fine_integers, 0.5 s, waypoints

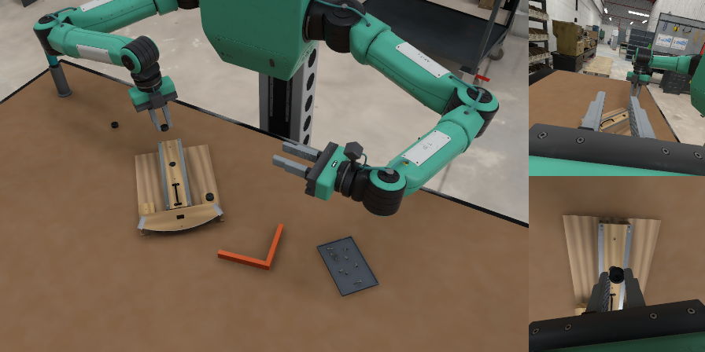R 455 -93 157, 0 15 -99, -81 57 8, 21. L 580 327 341, 0 -100 0, -100 0 0, 33. Base. Camera 1224 630 1034, -60 -33 -73, -47 88 0
45470,-9311,15662,-14016,27224,2035,2056,58047,32684,34147,12048,-12120,12110,3255,0,0,0

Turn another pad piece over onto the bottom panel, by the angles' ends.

43521,-10140,9650,-11443,29204,48,1586,58029,32636,34159,12032,-12142,12139,3254,5,6,5
